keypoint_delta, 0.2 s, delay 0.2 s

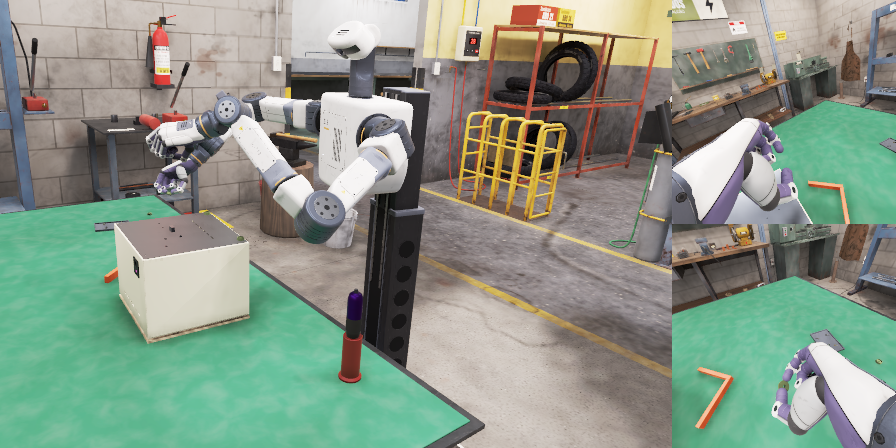R -503 494 1638, -1 77 -64, -98 12 17, 4, tips 18 32 107, 18 59 107, 6 45 64, -10 42 58, -22 41 52. L -407 300 1316, -42 85 33, 89 31 32, 13, tips 17 -27 107, 17 -67 108, 6 -44 74, -10 -40 66, -22 -39 60. Base. Camera 655, 2 32 95, 100 -5 0

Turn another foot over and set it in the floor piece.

R490465476532447460541452452t500503498i501497499m500500501r500500500l500500500 L498506501476471535485469539t500500500i499501500m500500500r500500500l500500500 B500500500
